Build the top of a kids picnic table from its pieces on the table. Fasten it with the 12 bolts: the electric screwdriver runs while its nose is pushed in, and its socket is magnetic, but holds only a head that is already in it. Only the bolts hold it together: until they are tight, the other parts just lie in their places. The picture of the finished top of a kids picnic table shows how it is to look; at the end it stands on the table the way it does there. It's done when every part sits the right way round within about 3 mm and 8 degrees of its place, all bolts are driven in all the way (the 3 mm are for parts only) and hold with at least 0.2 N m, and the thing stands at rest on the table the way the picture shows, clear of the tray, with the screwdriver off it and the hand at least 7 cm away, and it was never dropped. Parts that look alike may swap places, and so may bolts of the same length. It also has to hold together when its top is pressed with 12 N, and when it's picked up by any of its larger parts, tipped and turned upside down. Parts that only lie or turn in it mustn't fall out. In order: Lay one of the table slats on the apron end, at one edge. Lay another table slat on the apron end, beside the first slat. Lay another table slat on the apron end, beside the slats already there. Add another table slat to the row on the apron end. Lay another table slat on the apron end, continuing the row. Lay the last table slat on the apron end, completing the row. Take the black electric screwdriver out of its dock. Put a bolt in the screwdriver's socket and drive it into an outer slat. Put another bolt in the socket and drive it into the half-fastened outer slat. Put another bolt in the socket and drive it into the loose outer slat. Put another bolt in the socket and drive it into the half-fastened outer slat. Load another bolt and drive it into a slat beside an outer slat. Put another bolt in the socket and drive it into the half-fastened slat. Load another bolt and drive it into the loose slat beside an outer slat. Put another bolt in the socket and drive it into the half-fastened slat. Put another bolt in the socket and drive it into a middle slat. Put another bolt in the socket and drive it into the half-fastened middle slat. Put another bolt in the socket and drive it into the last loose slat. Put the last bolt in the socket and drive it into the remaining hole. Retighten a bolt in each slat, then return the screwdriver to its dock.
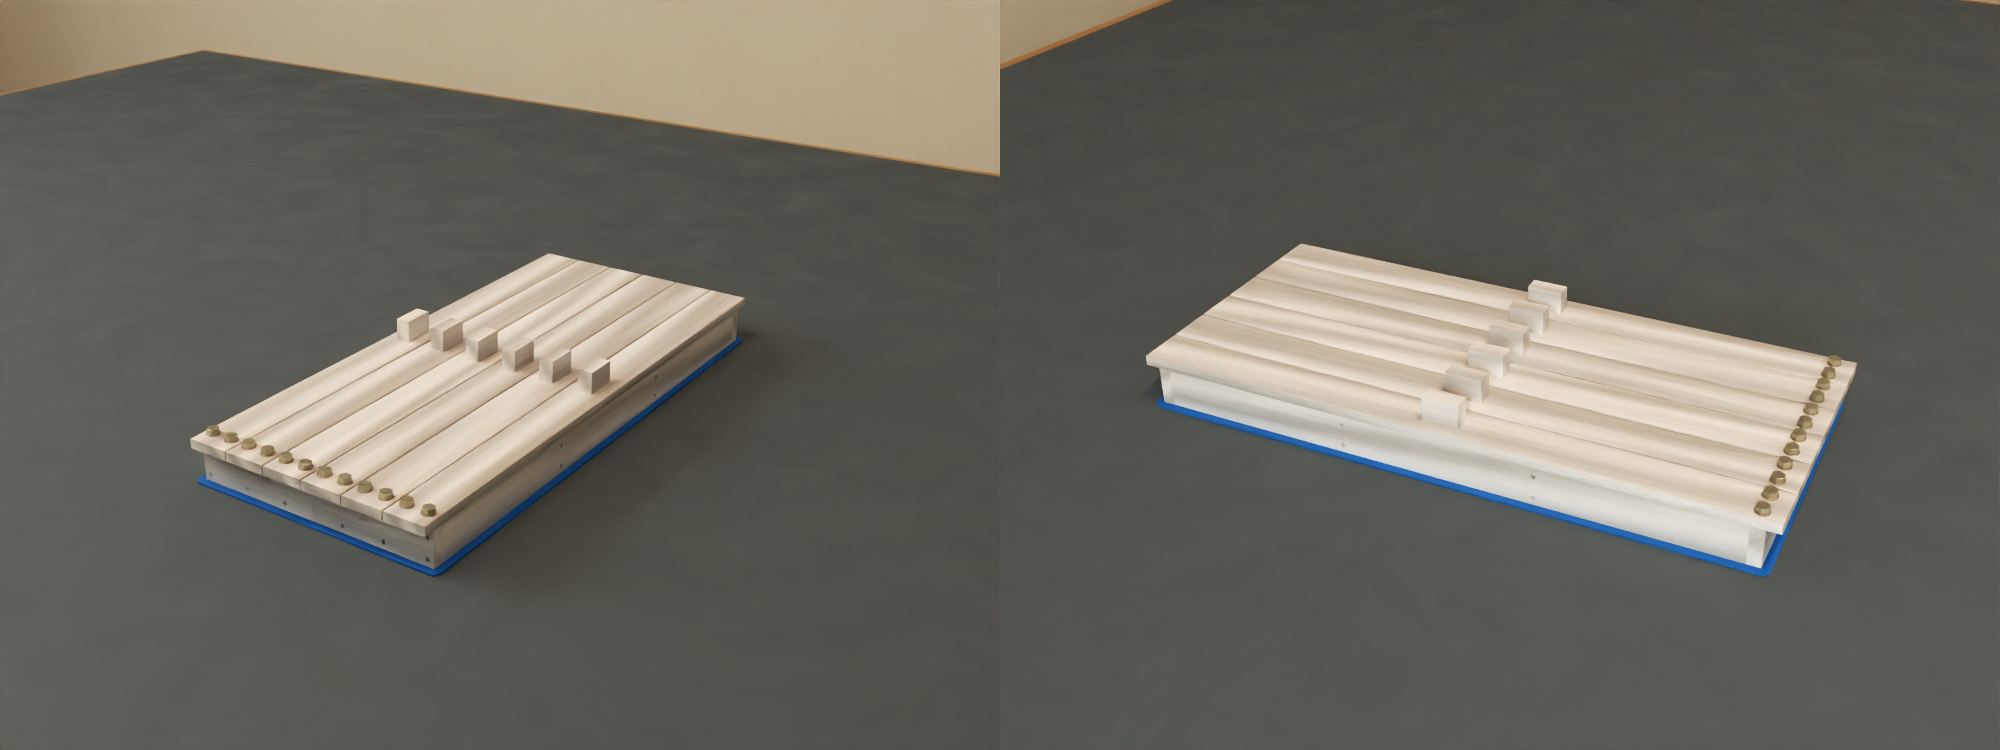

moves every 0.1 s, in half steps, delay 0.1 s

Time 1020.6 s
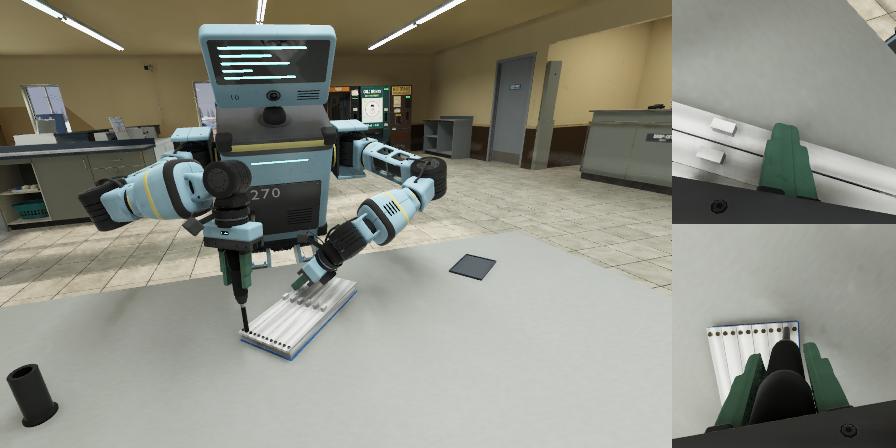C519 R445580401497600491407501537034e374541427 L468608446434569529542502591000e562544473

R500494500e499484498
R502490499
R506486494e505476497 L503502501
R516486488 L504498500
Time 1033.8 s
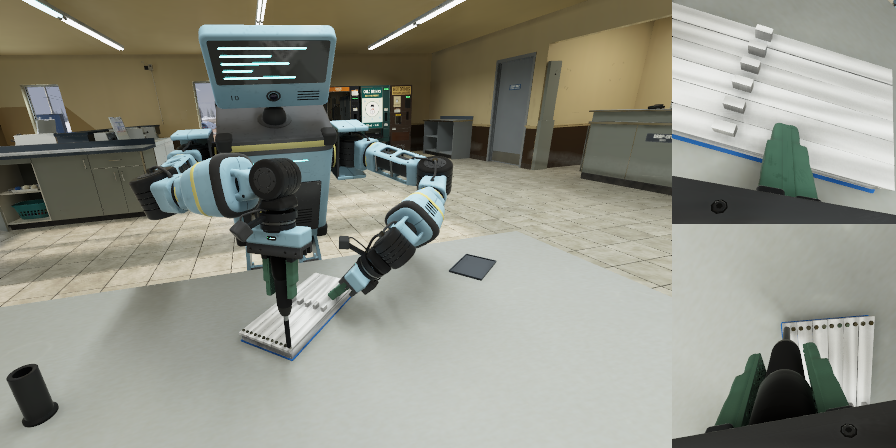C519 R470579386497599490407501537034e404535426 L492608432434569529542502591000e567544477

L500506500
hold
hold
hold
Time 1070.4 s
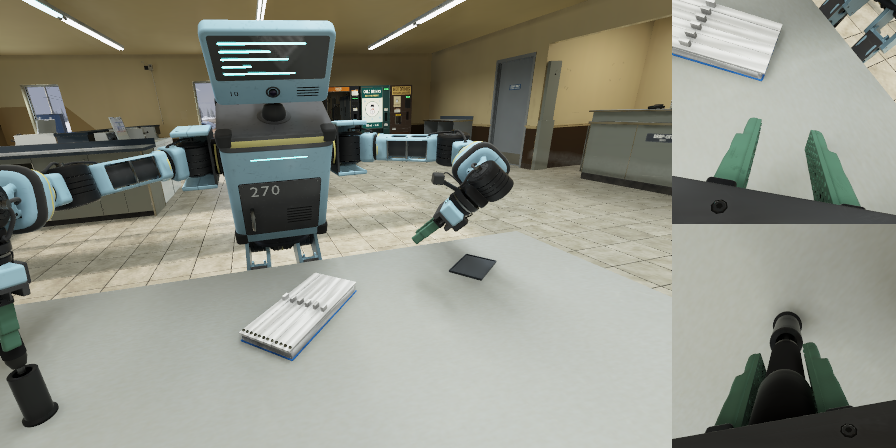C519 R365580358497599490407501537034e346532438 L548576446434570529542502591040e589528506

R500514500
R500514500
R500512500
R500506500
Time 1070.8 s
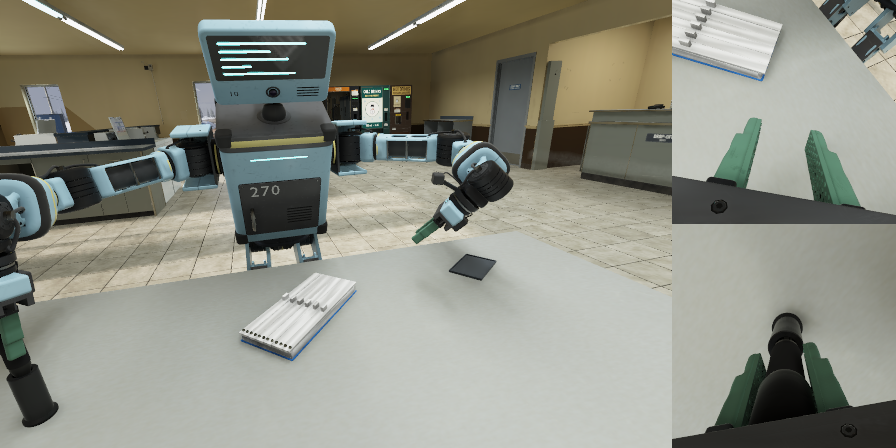C519 R365583358497599490407501537034e345534438 L548576446434570529542502591040e589528506

R500502500
R501502502
hold
hold
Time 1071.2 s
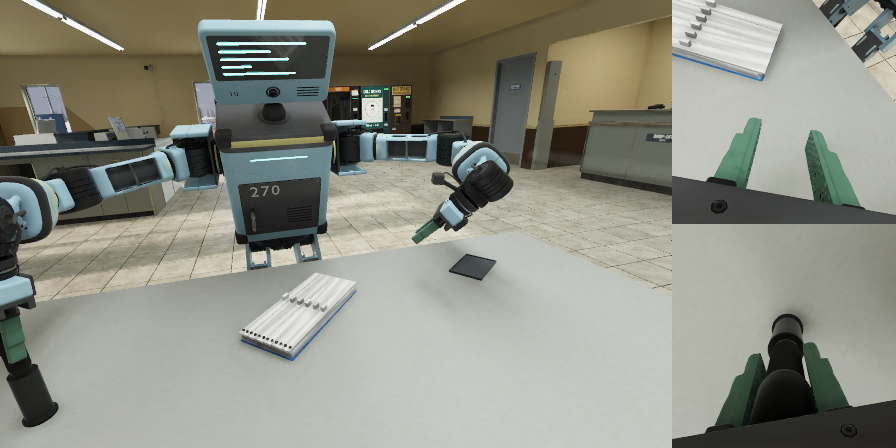C519 R366584358497599489407501537034e345534438 L548576446434570529542502591040e589528506

hold
hold
hold
hold
hold
hold
hold
R499502503
R499504503
R500498500500500500500
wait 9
R501500502501500502526
hold
hold
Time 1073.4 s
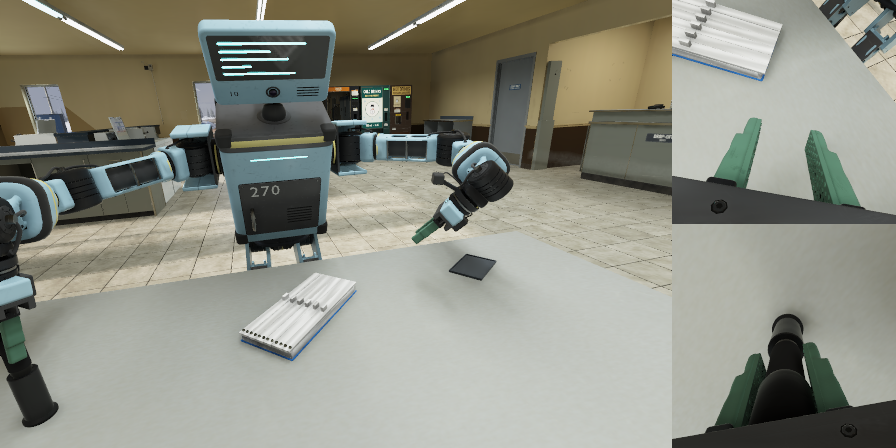C519 R366584358497599489407501537039e345535438 L548576446434570529542502591040e589528506

R498500501
R498498501
R500490500
R500476500
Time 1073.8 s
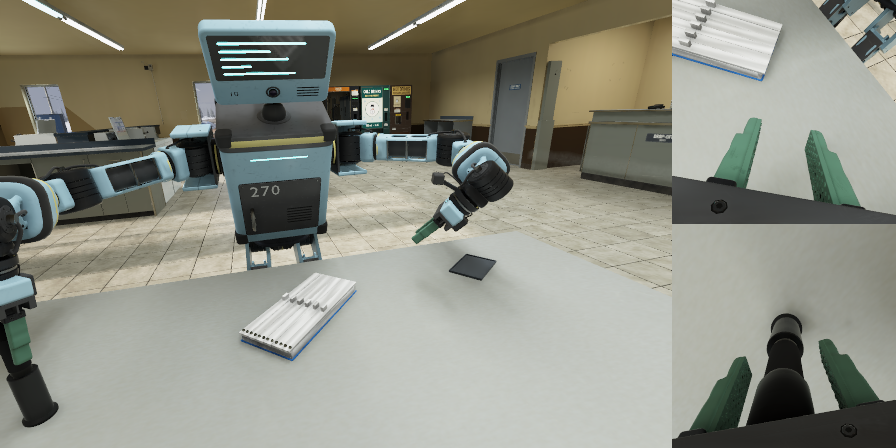C519 R365584359496599490407500537060e345534438 L548576446434570529542502591040e589528506

R500458500
R500442500
R502434499
R502432499
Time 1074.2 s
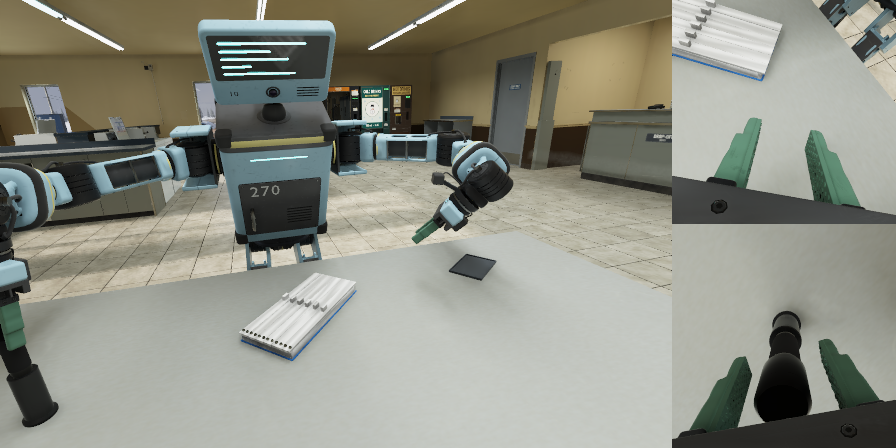C519 R365576359496599489407501537060e346531438 L548576446434570529542502591040e589528506

R500434500
R500442500
R500458500
R500474500
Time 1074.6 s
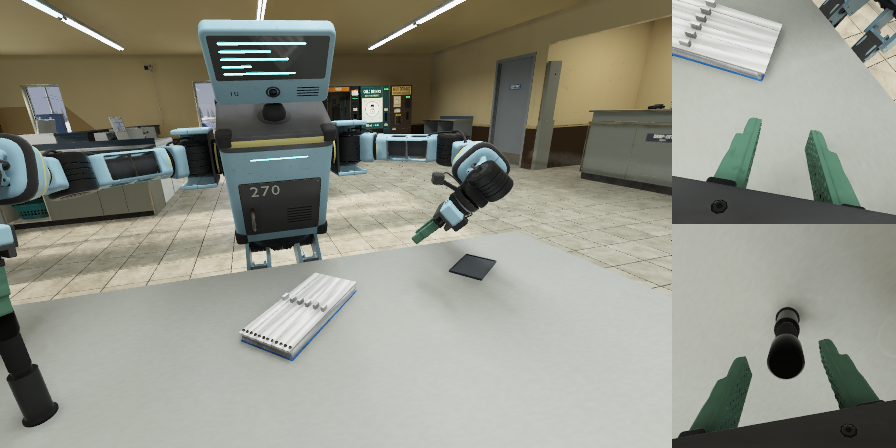C519 R365562358496599489407501537060e347525437 L548576446434570529542502591040e589528506

hold
R500498500
hold
hold
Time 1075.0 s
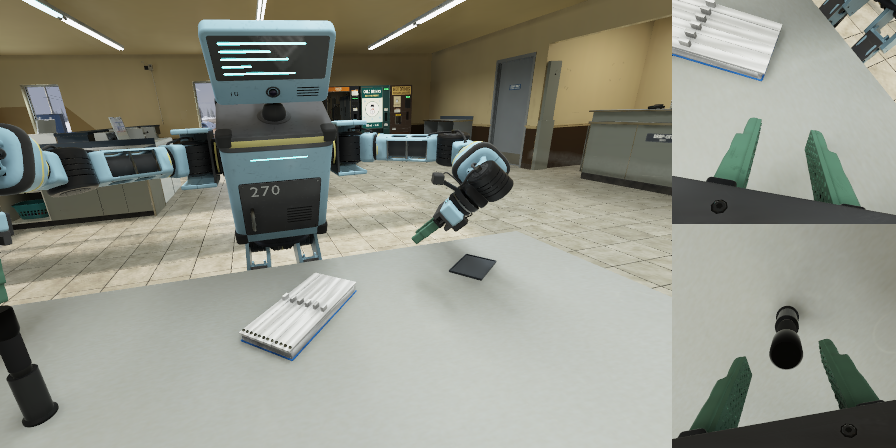C519 R365558359496599490407500537060e348524436 L548576446434570529542502591040e589528506

hold
hold
hold
hold
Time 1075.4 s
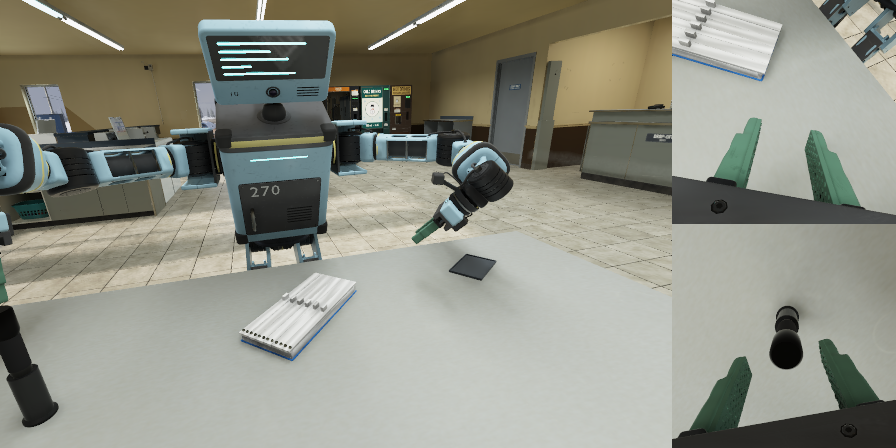C519 R366558359496599490407500537060e348524436 L548576446434570529542502591040e589528506

hold
hold
hold
hold
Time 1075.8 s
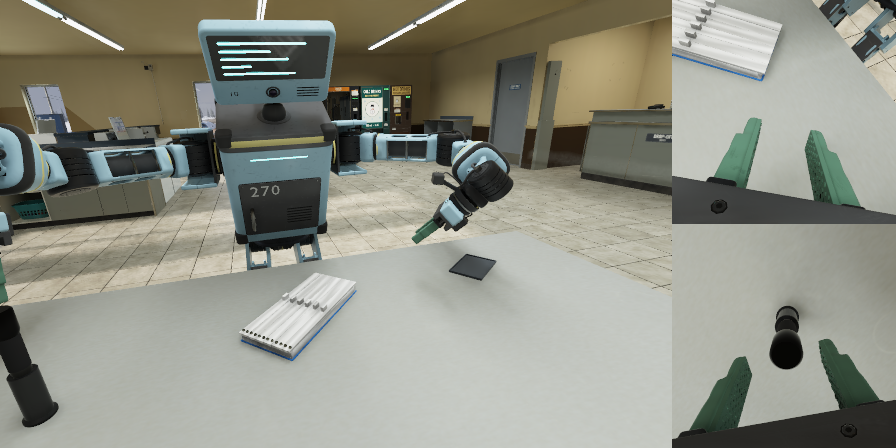C519 R366558359496599490407500537060e348524436 L548576446434570529542502591040e589528506

done
